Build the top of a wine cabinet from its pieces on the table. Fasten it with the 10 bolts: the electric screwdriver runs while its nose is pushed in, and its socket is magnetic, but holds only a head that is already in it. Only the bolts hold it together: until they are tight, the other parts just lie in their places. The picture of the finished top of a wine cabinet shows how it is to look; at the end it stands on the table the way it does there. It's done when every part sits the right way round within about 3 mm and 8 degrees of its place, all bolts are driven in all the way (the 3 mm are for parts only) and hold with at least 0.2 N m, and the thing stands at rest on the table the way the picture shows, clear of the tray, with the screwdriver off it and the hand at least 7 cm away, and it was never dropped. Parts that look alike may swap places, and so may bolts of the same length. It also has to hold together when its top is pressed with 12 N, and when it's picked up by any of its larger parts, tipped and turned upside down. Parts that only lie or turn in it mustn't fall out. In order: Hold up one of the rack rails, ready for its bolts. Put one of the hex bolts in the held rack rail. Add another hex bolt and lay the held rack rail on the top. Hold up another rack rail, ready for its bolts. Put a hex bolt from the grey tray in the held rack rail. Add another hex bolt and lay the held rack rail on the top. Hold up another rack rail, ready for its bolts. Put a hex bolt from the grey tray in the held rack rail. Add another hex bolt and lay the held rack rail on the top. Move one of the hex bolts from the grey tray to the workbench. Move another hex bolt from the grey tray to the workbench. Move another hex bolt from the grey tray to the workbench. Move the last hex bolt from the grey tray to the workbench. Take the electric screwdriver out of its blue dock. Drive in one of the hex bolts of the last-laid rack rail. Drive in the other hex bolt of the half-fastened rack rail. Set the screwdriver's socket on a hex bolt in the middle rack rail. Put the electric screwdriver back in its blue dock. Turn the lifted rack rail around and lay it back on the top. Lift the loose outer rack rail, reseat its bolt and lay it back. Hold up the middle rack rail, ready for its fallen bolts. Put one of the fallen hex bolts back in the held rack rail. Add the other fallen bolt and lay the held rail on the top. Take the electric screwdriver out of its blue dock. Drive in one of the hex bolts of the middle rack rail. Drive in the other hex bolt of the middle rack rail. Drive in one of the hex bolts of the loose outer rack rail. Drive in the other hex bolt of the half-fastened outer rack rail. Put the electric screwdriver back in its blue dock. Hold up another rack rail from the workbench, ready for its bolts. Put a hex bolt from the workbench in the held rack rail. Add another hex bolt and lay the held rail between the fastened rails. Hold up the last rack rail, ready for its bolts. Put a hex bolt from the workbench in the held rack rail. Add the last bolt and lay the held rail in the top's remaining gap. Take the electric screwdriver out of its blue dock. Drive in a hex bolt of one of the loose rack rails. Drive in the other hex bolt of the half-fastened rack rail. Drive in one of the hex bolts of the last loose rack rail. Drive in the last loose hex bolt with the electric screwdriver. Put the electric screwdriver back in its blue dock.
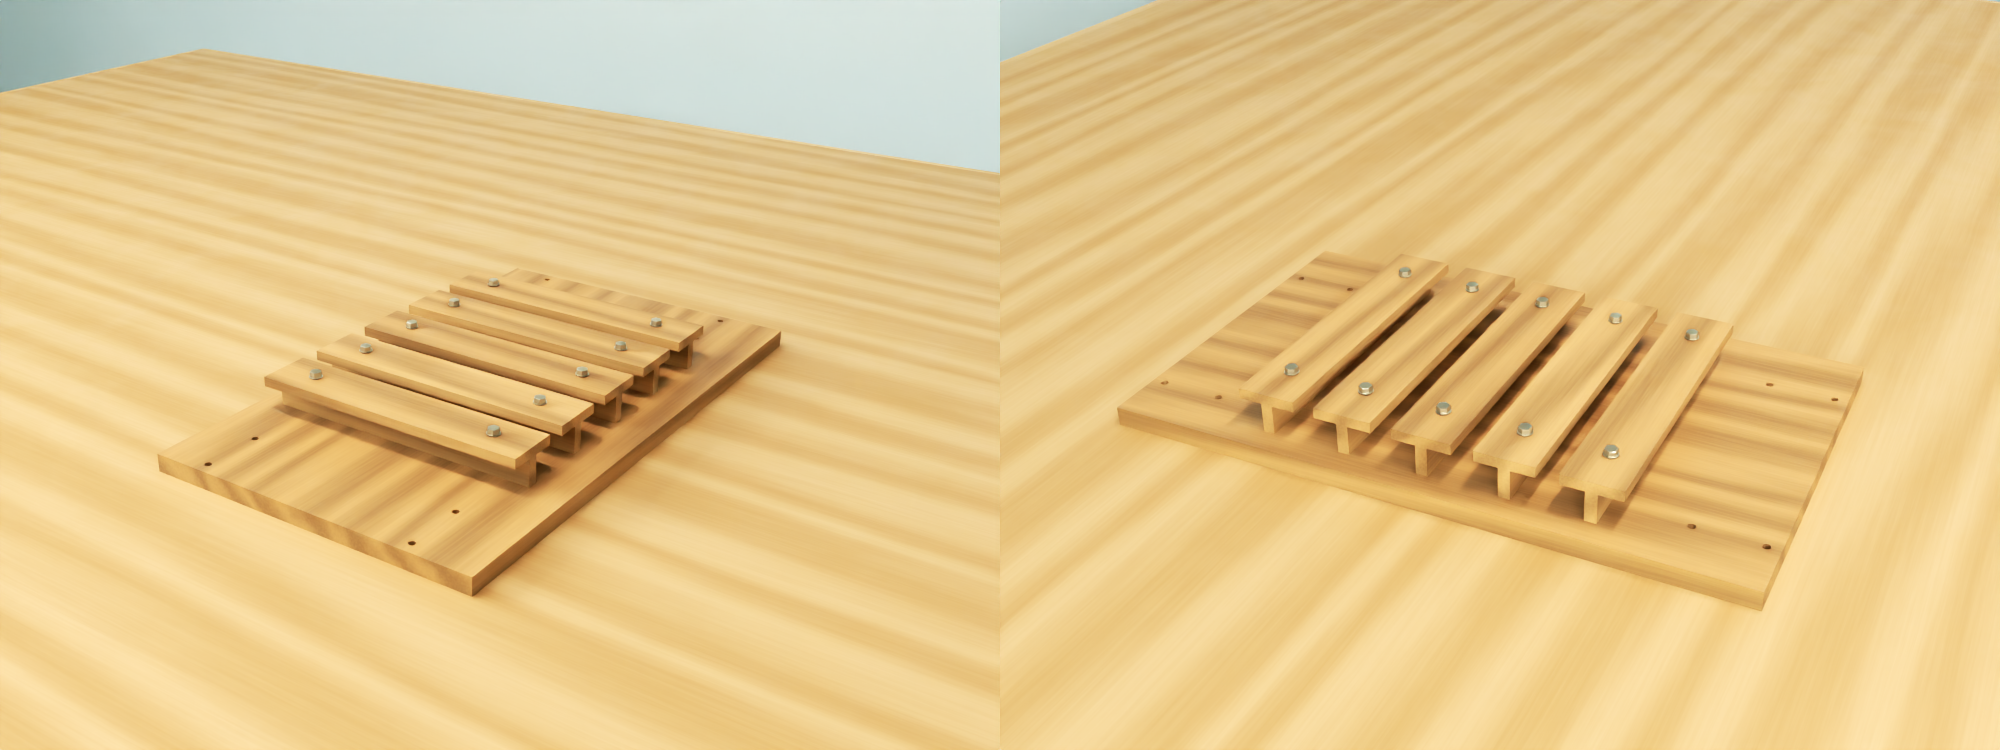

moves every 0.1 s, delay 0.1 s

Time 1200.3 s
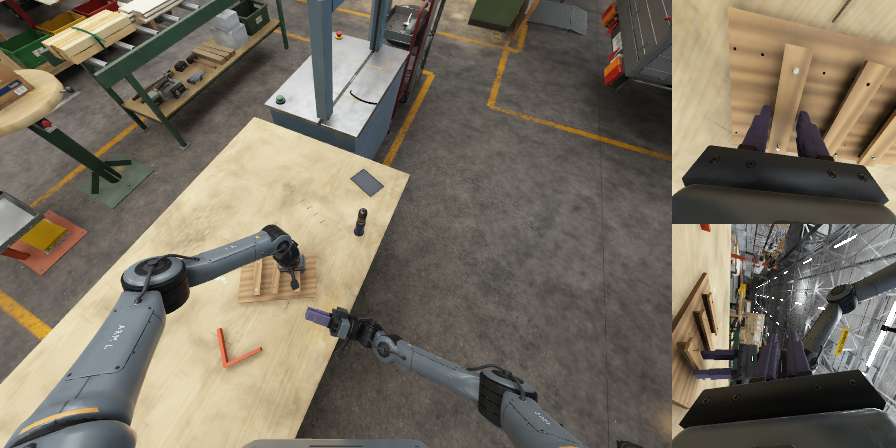C564 R480689267407475528511411456014e595646220 L465726310500600500400500492038e417612273 E500564

hold
hold
hold
hold
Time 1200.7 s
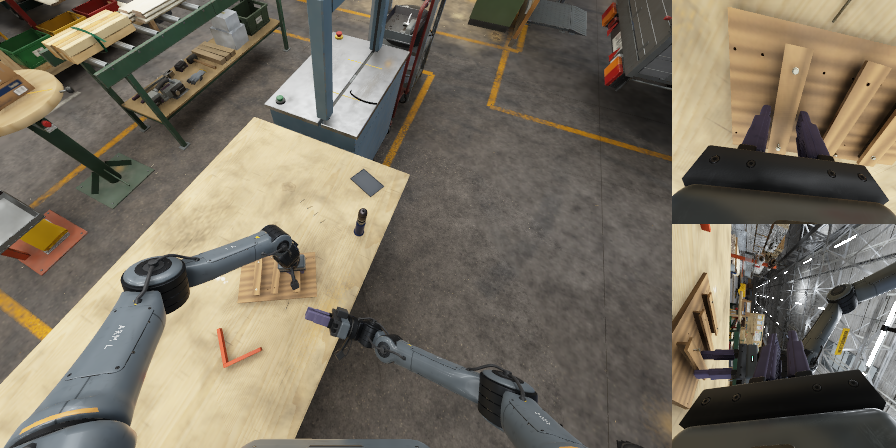C564 R480689267407475528511411456014e595646220 L465726310500600500400500492038e417612273 E500564

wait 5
L500498500
L500495499e496495502
L499491500500500500504
L498488500
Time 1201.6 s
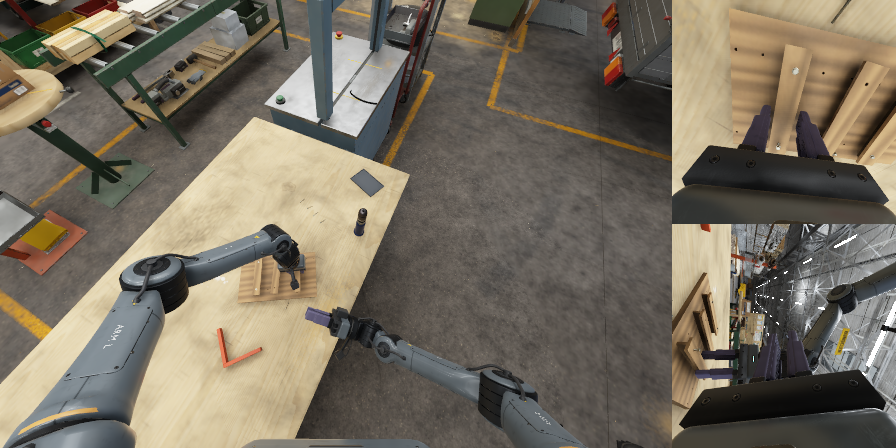C564 R480689267407475528511411456014e595646220 L465724310500600501400500492038e416611274 E500564

L495486500
L487488499500501500500
L480492499500503500500
L474496498500503500500
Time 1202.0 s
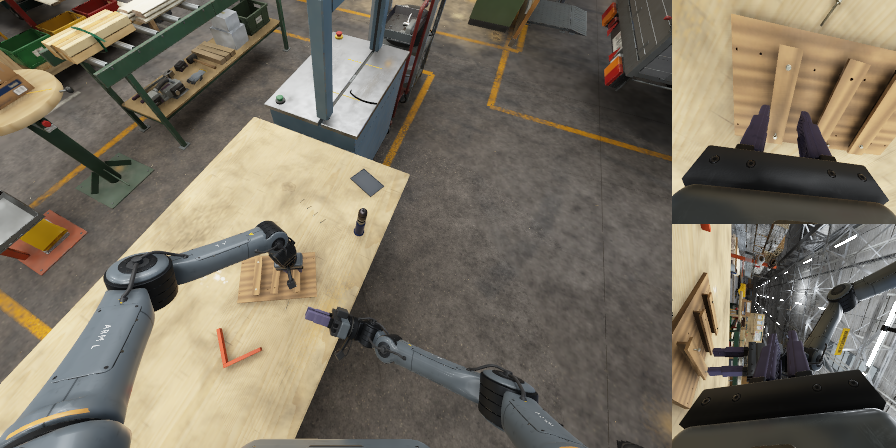C564 R481688267407475528511411456014e595646220 L461719310499600501400500493042e409607273 E500564

L472499497500503499500
L471501497499503499500e481492494
L474501498499503500500
L482502499
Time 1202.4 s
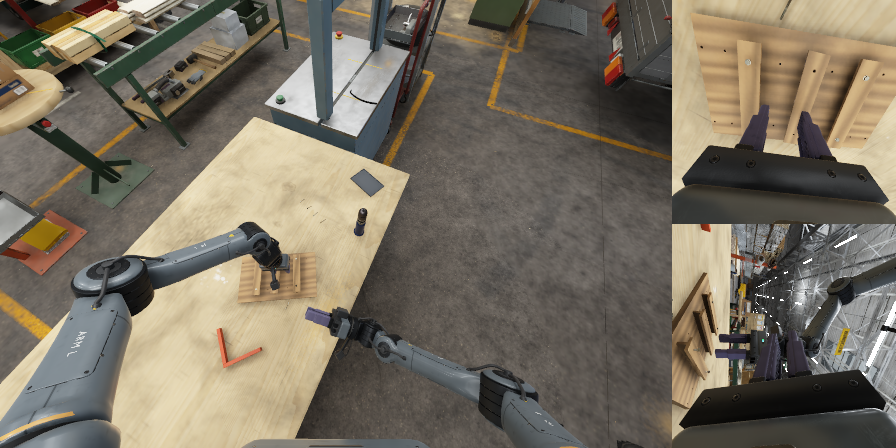C564 R480688267407475528511411456014e595646220 L449718308500600500400500498042e401604270 E500564

L490503499500501500500
hold
hold
hold
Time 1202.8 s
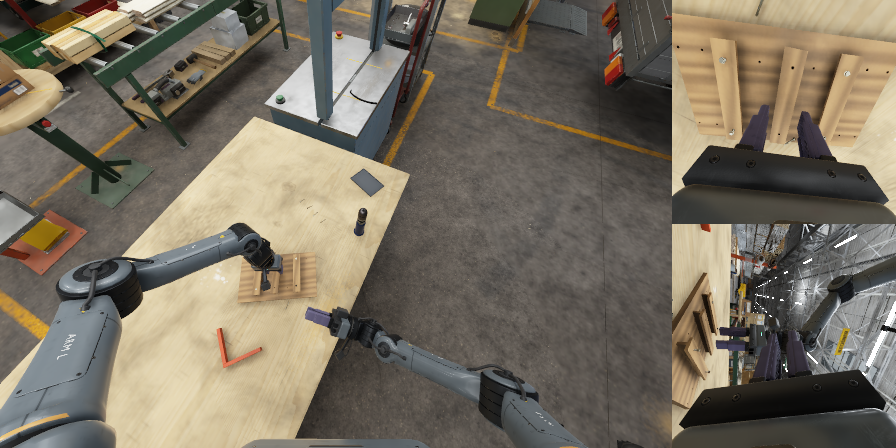C564 R480688267407475528511411456014e595646220 L445719308500600500400500500042e400604269 E500564

L500500500
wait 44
L500502500
L500504500
L500507499
L500509499
